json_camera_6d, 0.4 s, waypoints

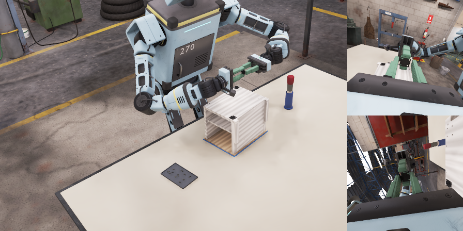R 316 -202 1867, 80 -41 44, 10 81 58, 26. L 331 -212 1875, -81 40 -43, -58 -43 69, 34. Base. Camera 1272, -10 -81 -57
{"right": {"position": [0.316, -0.202, 1.867], "rotation": [0.593, 0.417, -0.689, 0.098, 0.812, 0.576], "gripper": 0.026}, "left": {"position": [0.331, -0.212, 1.875], "rotation": [-0.095, -0.810, -0.578, -0.583, -0.425, 0.692], "gripper": 0.034}, "base": [0.000, 0.000, 0.000]}

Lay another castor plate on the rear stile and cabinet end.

{"right": {"position": [0.290, -0.188, 1.859], "rotation": [0.588, 0.483, -0.649, -0.015, 0.809, 0.588], "gripper": 0.021}, "left": {"position": [0.410, -0.244, 1.941], "rotation": [-0.376, -0.613, -0.695, -0.588, -0.422, 0.690], "gripper": 0.034}, "base": [0.000, 0.000, 0.000]}
